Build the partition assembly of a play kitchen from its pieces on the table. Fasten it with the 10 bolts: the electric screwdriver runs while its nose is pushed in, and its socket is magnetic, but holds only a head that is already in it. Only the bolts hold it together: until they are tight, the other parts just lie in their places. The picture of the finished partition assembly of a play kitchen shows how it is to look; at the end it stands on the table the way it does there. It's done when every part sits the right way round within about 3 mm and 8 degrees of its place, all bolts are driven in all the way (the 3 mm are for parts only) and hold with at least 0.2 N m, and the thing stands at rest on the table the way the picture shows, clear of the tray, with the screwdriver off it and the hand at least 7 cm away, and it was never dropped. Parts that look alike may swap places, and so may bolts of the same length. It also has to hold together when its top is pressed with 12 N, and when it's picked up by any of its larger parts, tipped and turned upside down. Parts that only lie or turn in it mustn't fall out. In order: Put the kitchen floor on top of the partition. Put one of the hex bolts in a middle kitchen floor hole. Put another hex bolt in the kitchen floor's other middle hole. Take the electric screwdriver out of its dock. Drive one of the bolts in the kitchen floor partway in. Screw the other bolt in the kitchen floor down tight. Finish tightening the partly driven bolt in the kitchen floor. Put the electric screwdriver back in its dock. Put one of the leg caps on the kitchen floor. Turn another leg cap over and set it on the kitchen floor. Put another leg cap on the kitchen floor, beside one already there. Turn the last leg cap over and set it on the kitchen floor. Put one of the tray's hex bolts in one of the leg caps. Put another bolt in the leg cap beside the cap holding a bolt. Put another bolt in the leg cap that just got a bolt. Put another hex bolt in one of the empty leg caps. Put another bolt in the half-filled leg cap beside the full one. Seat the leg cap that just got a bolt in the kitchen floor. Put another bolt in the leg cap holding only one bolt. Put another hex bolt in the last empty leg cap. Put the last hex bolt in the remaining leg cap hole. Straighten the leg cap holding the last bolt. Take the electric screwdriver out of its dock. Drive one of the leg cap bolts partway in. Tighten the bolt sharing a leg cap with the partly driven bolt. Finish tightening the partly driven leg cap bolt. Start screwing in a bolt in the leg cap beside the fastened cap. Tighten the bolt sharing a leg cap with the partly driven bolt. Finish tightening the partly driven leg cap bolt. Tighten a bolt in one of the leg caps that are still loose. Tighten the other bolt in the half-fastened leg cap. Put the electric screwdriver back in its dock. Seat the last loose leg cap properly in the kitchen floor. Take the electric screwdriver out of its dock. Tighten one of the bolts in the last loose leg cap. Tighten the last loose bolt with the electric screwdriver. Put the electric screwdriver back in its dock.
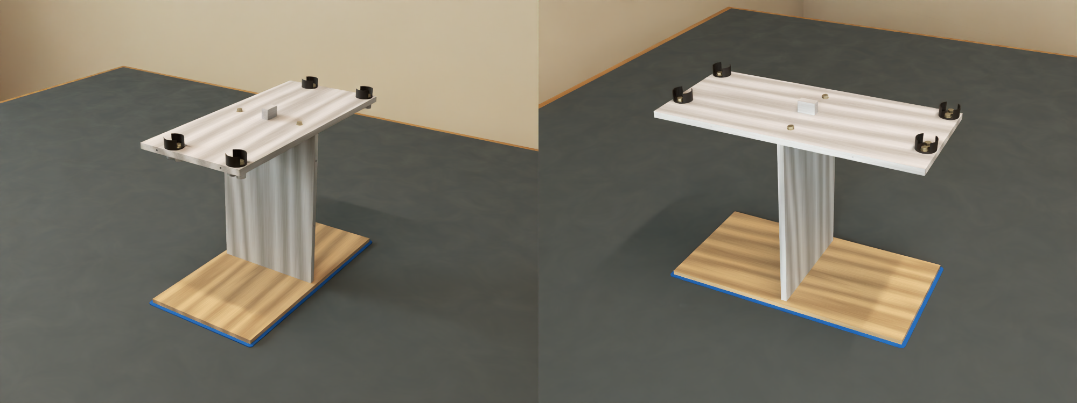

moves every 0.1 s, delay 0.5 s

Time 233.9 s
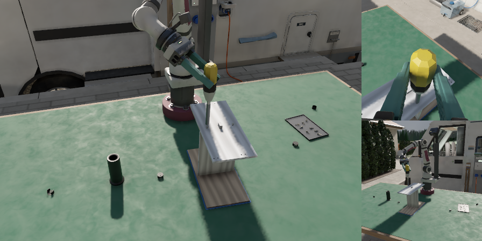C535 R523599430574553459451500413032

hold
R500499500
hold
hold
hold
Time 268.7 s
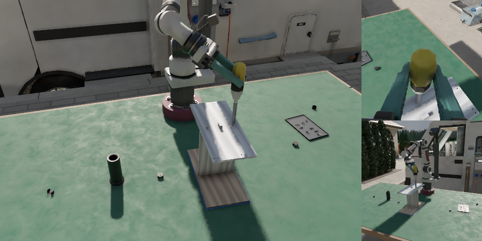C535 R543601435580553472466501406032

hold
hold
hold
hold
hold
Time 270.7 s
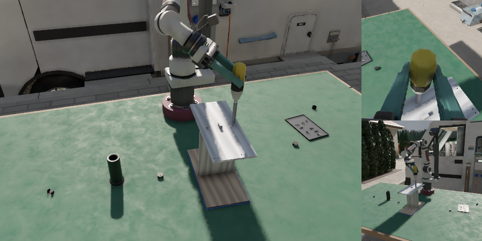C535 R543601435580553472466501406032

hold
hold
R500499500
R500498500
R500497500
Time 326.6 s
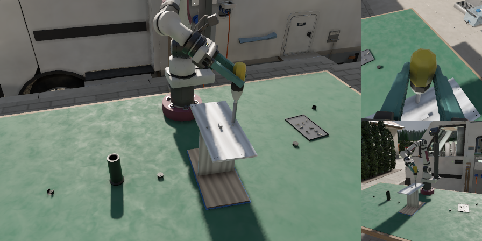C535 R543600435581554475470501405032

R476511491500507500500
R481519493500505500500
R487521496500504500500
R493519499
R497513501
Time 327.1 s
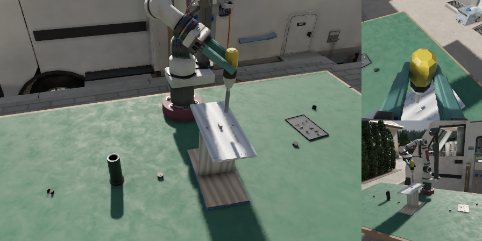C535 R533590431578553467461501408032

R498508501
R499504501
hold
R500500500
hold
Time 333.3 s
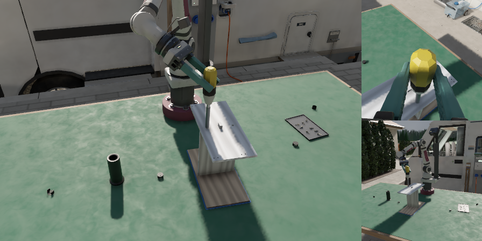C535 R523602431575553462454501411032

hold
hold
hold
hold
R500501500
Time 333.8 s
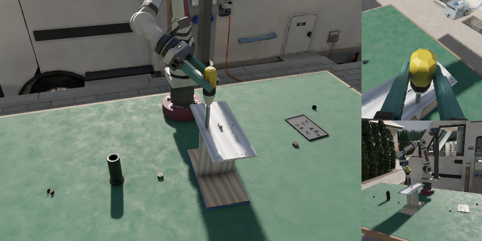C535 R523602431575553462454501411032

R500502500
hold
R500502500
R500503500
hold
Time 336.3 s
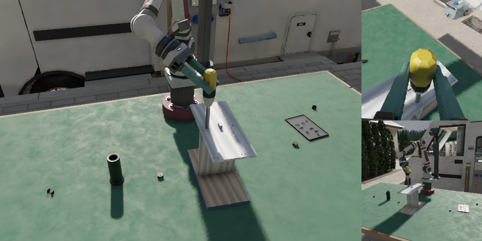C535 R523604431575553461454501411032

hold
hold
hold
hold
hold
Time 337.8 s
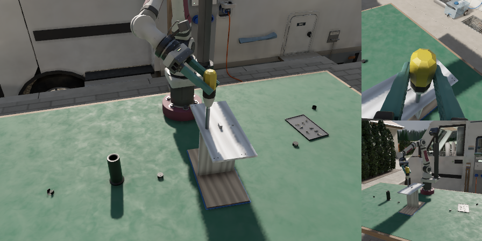C535 R523604430576553462454501411032

hold
hold
hold
R501503500
hold
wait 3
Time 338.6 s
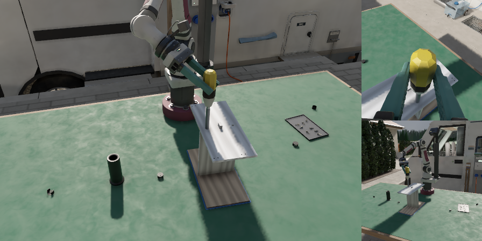C535 R523604430575553462454501411032

R501502500
R501500500500498500500
R501498501500497500500
R501497500500497500500
R501496500
R501495500
R500494500500500499500
hold
R500498500
hold
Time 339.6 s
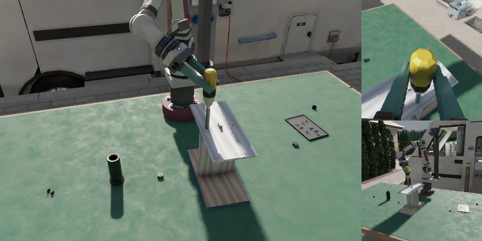C535 R523604431576554464457501410032

hold
hold
hold
hold
hold
hold
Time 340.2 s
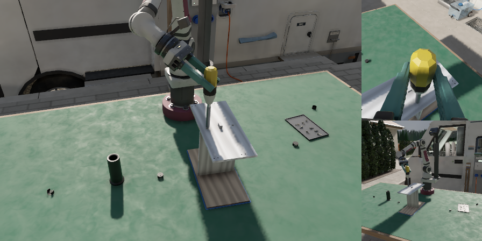C535 R523602431577553465458501409032

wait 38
R500497500
R499494500
R496490500
R492485500500502500500
R484480499500504500500
R475478497500506500500
R464478497500508500500
R456480497500510500500
R452486496499511500500
R450493496499512500500
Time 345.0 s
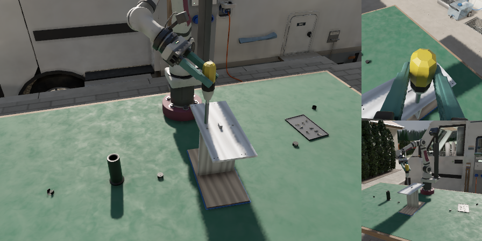C535 R521597431576554463456501410032

R450501496500513500500
R450508496500514500500
R451515497500514500500
R451520498500515500500
R453524497500515500500
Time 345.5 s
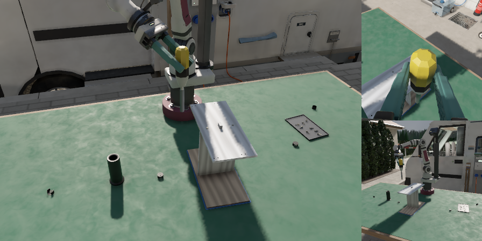C535 R499587429569553451441501419032

R455526495500514501500
R458529495501513501500
R462532495501513501500
R469536495500511501500
R476539496500508500500
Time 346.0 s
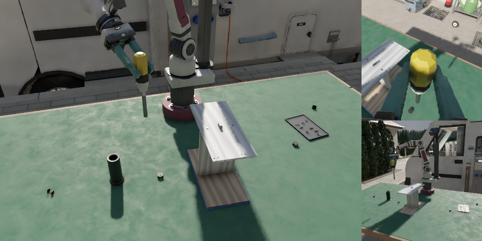C535 R475593427556553437425502434032

R485539498500505500500
R492538499501503501500
R497536500501502501500
R500533500
R500531500
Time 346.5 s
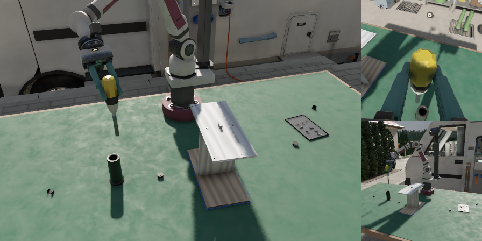C535 R454609425541553426412501453032

R500529500
R499527501
R499524501
R500518501
R500512501
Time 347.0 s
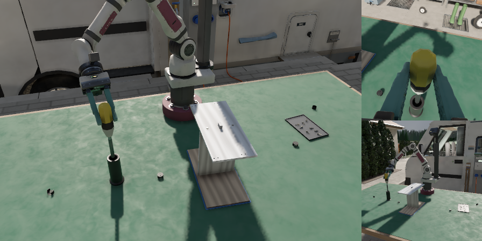C535 R449628424536553424410501457032

R500508501
R499504500
hold
R500500500
hold
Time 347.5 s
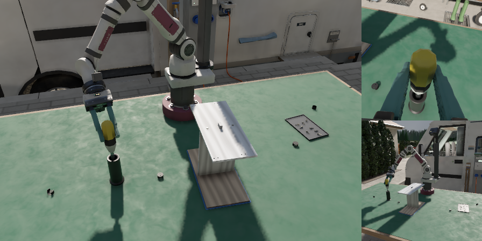C535 R449642424536553424410501457032

hold
hold
hold
hold
hold
hold
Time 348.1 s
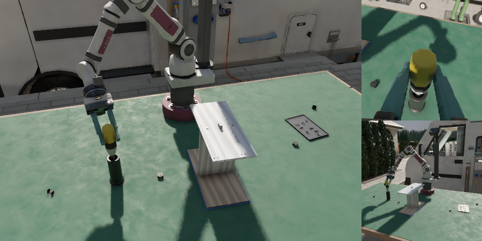C535 R449645424536554424410501457032

hold
R500500500
R500502500
R501504500
R501506500
R501508501
R500509501
R500508501
R500506500
R500504500
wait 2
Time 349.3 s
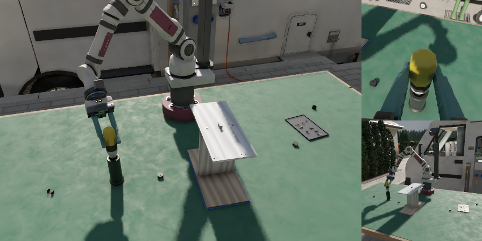C535 R450648424536554424410501457032

hold
hold
hold
hold
hold
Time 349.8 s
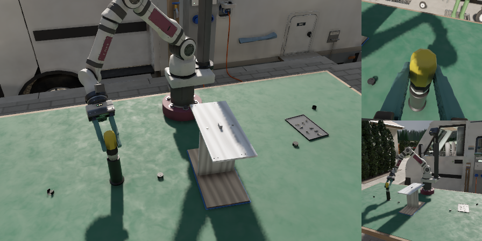C535 R449651424536554424409500458032

hold
R500500501500500499517
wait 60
R500498500
R499495502
R498490505
R496484508
R495480511
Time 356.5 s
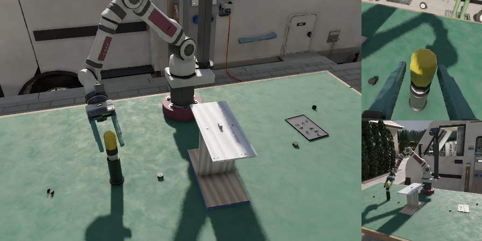C535 R449651424537553424409501458049

R494476514500499501500
R493476515501496503500
R493479513501492506500
R491486509502487511479
R489495505503482516500
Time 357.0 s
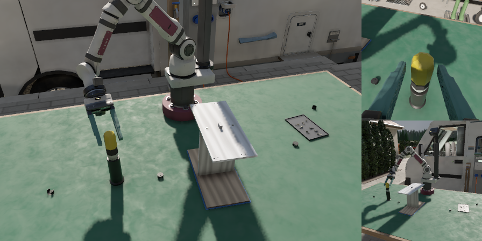C535 R448644427536553424409501458049

R487502502503478519500
R484508499502475521500
R481512497501474522500
R478515495501474523500
R476517494500473523500
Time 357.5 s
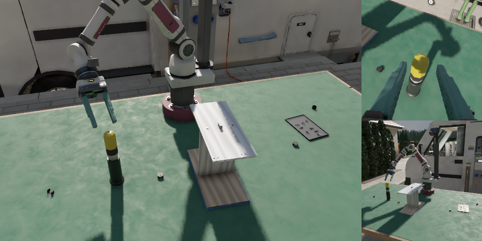C535 R444635433540560430417491445040

R475518492500473523500
R473520491499474522500
R472521490498474522500
R471523489498474523500
R471524487498473523500
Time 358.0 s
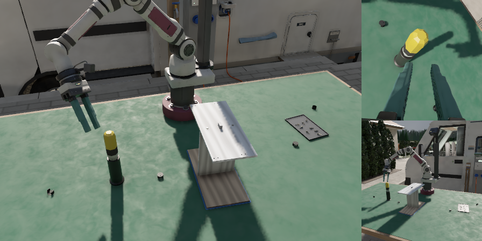C535 R434641432540578452461467414028

R471525486497473523500
R471525485496474523500
R472526486496474523500
R474526486496474523500
R477526486495475523500
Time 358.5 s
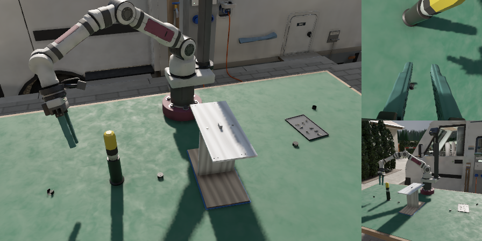C535 R417653426523592469528463412028

R481526486495477523500
R486525487495480520500
R490524489496484516500
R494523492497490511500
R498520494498495507500
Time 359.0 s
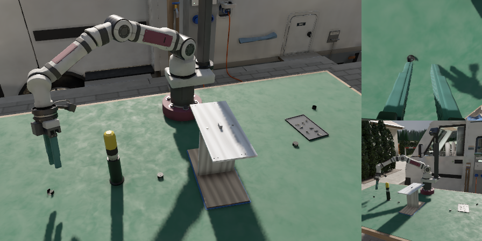C535 R405665419502595469575478437028

R500516497
R500510498
R500506499
hold
hold
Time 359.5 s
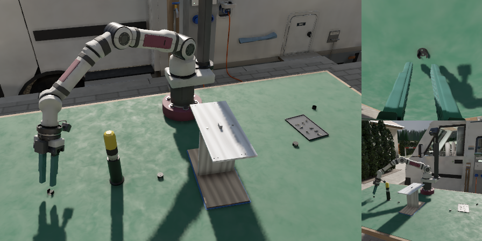C535 R399680413485591461593500465028

hold
hold
hold
hold
hold
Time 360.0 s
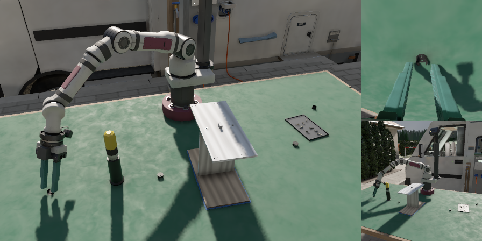C535 R399683412485590460593500464028

hold
R499503499
R499507498500501500500
R499508498
R500507499
R500504500
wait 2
R500500500500500500471
hold
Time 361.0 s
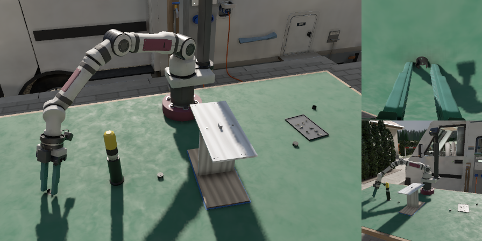C535 R398685412484591460593500464028

hold
hold
hold
hold
hold
hold
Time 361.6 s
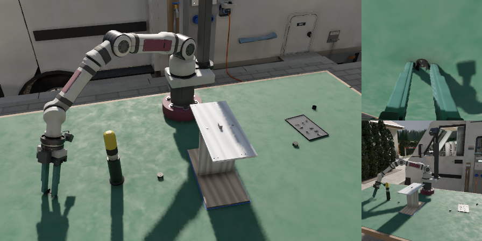C535 R399686412484590460593500464019

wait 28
R499497500
R500494500
R502489500
R504483500
R509475500
R516468499500499500500
R525463497499496499500
R532460495499493499500
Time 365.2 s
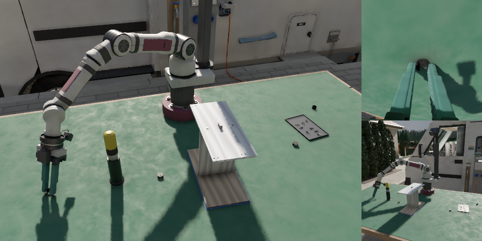C535 R399684412484590460593500464019

R536460494498489499500
R540461493497485498500
R541462492497481498500
R542462492497477498500
R543465491496473499500
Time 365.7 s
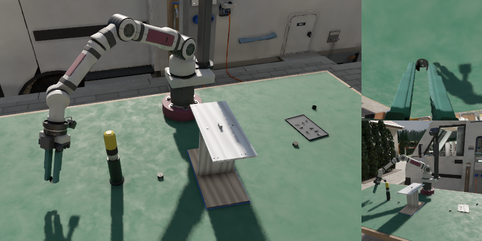C535 R407668411485590458594500467019

R544468490496471499500
R547470490497469499500
R549472490498468499500
R551476491498467500500
R553480493498468500500
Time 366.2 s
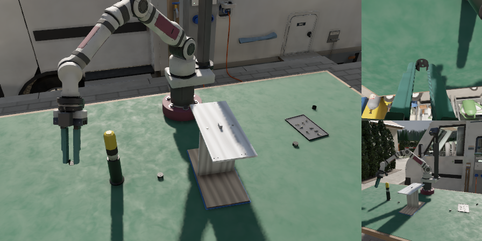C535 R426649408498588452600499494019

R555484493499470501500
R556488493500471501500
R556492495501473501500
R556494497501475501500
R556496497501476502500
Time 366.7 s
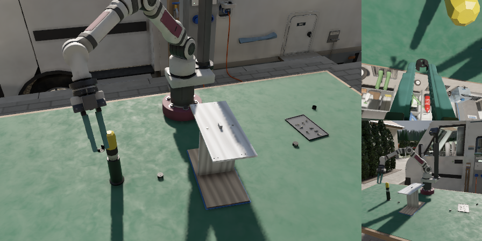C535 R454632403527586456585501553019

R556498498502478502500
R556500498502480502500
R555501498502481502500
R553504499502483501500
R549507499502486501500
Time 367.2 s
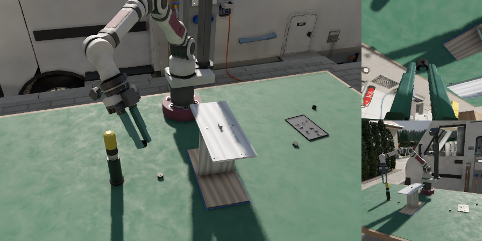C535 R481627401541587472553502585019

R540511500501490501500
R531514501501493501500
R520514501
R511514500500499500500
R505511500
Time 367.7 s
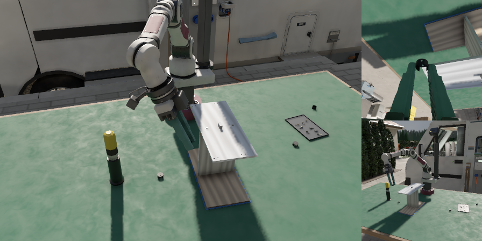C535 R510627401543590491519501598019

R501508501
hold
hold
R500500500
hold
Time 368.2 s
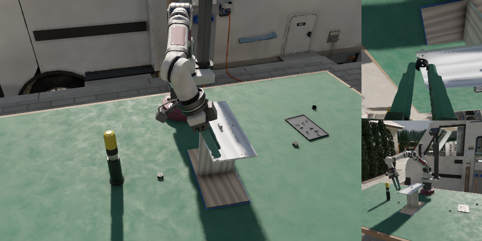C535 R525634401542591498508499600019

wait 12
R500501500
R501503501
R501503501
hold
hold
hold
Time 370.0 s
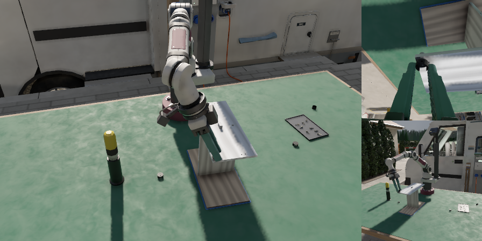C535 R525636401542591498508499600019

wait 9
R500500500500500500515
R500500500500500500510
hold
hold
hold
hold
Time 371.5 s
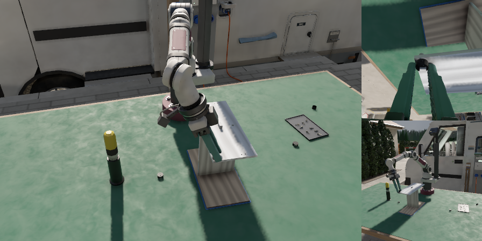C535 R525637401542591498508499600023

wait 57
R500499500
R500497500
R499493500500499500500
R499489501500498501500
R501487503500496505500
R505486507500493510500
R511487513500488514500
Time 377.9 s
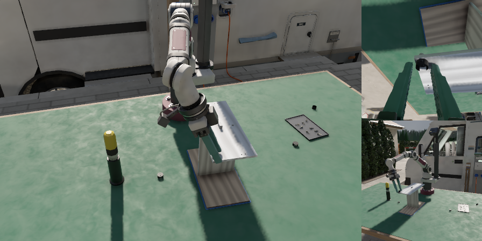C535 R525637401542591498508499600029

R518492519500482518500
R526497525500478520500
R531501530500477519500
R534505532501477516500
R536510531503478513500
